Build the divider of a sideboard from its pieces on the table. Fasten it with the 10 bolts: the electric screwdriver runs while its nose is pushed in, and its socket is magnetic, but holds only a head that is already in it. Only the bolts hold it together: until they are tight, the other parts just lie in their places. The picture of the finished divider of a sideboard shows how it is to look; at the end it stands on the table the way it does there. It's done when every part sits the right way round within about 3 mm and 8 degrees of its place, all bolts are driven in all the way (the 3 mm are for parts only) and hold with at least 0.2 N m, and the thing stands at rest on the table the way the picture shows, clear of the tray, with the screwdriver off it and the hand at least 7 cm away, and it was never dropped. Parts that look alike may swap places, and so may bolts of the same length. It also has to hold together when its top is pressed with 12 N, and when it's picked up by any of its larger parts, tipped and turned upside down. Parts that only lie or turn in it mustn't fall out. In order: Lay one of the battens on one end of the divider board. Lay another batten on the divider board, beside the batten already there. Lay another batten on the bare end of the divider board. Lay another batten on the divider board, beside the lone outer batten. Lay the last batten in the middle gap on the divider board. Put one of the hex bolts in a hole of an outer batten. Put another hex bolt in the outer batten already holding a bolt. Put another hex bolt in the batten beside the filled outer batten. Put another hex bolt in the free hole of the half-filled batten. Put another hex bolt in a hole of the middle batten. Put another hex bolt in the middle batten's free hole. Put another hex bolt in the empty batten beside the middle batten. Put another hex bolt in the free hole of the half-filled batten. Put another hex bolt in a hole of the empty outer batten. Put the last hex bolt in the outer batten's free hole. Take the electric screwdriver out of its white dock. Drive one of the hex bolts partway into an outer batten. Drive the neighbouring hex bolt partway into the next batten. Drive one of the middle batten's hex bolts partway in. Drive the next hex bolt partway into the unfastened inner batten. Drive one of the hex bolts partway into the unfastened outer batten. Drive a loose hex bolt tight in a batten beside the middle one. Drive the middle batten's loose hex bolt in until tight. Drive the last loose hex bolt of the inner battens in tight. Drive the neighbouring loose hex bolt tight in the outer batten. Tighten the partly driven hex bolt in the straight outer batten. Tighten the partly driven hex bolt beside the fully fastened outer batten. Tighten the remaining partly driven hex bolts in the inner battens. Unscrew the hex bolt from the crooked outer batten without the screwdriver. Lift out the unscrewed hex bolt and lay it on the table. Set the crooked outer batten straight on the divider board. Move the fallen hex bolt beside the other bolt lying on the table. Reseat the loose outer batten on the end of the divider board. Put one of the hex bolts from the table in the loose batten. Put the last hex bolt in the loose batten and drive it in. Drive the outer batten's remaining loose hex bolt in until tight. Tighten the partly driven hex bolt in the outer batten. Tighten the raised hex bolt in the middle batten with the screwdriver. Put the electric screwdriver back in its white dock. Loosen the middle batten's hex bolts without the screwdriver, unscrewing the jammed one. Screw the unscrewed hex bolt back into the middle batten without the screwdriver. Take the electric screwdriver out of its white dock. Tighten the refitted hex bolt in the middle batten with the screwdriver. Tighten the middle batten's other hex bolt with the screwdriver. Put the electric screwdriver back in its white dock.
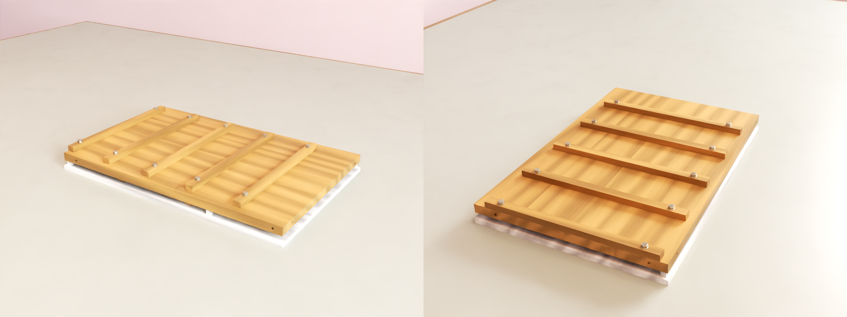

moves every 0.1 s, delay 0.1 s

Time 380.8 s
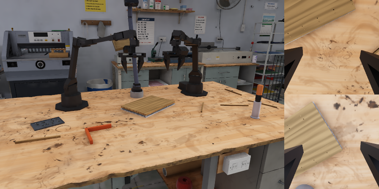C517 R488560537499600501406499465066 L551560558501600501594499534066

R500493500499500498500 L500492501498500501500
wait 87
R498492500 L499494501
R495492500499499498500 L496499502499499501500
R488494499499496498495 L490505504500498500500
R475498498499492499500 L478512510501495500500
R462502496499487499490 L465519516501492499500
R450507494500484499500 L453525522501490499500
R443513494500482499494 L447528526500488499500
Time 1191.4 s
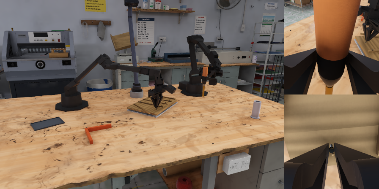C517 R524613539499600508558494581006 L596576565435536433429503570030

hold
hold
hold
hold
hold
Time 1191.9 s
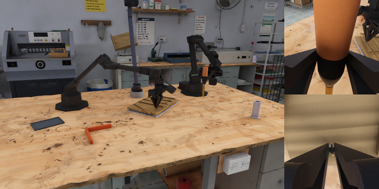C517 R524613539499600508558494581006 L596576565435536433429503570030

hold
hold
hold
hold
hold
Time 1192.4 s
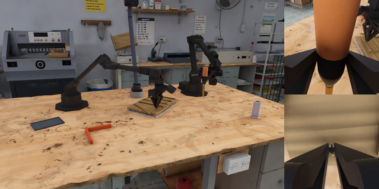C517 R524613539499600507558494581006 L596576565435536433429503570030

hold
hold
hold
hold
hold
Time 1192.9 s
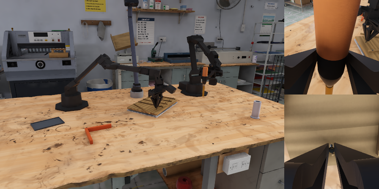C517 R524613539499600507558494581006 L596576565435536433429503570030

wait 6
R504489500500499497514
R504489500500499497507
hold
hold
R503489499499501497500
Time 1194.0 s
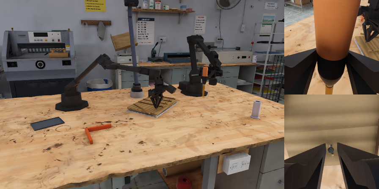C517 R524613540499600508558494581013 L596576565435536433429503570030

R503489499499507498500
R503489499499516498500
R503489499500531500500
R503489499500543501500
R503489499500555501500
R503489499500562502500
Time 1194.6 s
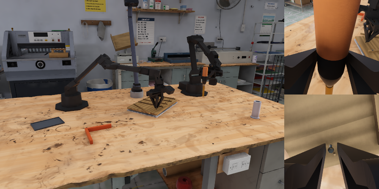C517 R524613540499600508584496554013 L596576565435536433429503570030

R504489499500567502500
R503489499500568502500
R503489499500569502500
R503489499500568502500
R503488499500568502500
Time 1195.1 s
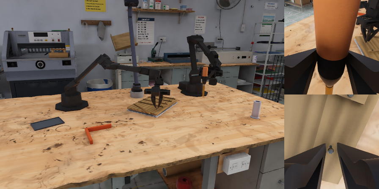C517 R525613540500600508595503469013 L596576565435536433429503570030

R503487499500569502500
R503487499500569502500
R503487499500569502500
R503487499500568502500
R503487499500569502500
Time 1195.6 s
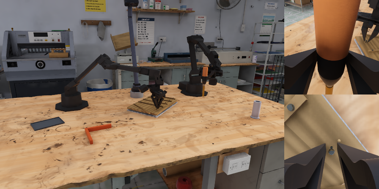C517 R525613540500600508523507403013 L596576565435536433429503570030

R503487499500569502500
R503487499500569502500
R503487499500568502500
R503487499500568502500
R503487499500568502500
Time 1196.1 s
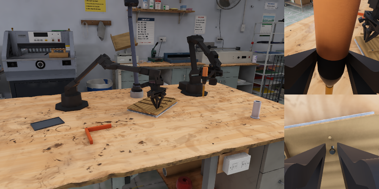C517 R525613540500600507428505430013 L596576565435536433429503570030

R503487499500569503500
R503487499500569503500
R503487499500569503500
R504488499499569502500
R504489499499568502500
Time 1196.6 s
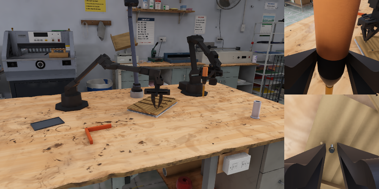C517 R524613540499600508403497525013 L596576565435536433429503570030

R504489499499565502500
R504489500500560501500
R504489500500549501500
R504489500500538500500
R504489500500523499500
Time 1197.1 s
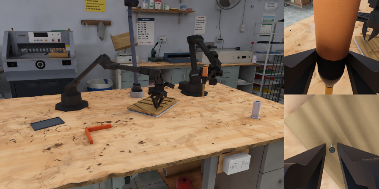C517 R524613539499600507468493594013 L596576565435536433429503570030

R504489500500512498500
hold
hold
hold
hold
